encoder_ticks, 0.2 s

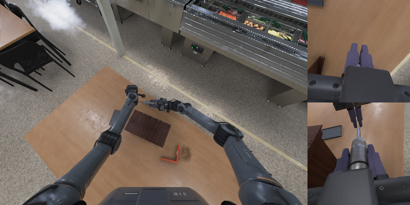R joints 40 23 -78 58 -15 30 35, 531 20 145, 24 91 -33, 97 -26 0, 34. L joints 28 -3 -19 54 25 -81 68, 577 189 103, 5 18 -98, 97 -26 1, 7. Torso joints 590. Base. Head 0 68. Camera 217 0 938, 38 0 -93, 0 -100 0
2501,2307,1155,2706,1879,2388,2441,34,2369,2016,1828,2657,2337,1130,2826,7,590,0,0,2048,2049,2821

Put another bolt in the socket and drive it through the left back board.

2497,2337,1161,2743,1877,2379,2442,0,2367,2023,1821,2681,2345,1108,2821,7,590,0,0,2048,2049,2821
